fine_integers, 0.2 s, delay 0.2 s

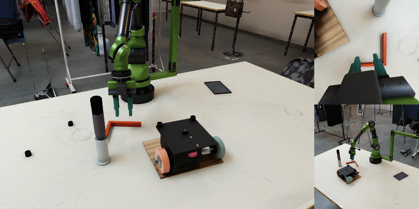R 273 -172 98, 17 -5 -98, -39 -92 -2, 37. Camera 999 -427 557, -77 42 -49, 47 88 2
27298,-17235,9818,30459,-6283,2860,3677

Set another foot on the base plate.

21355,-24612,7450,29976,-8791,1393,3277
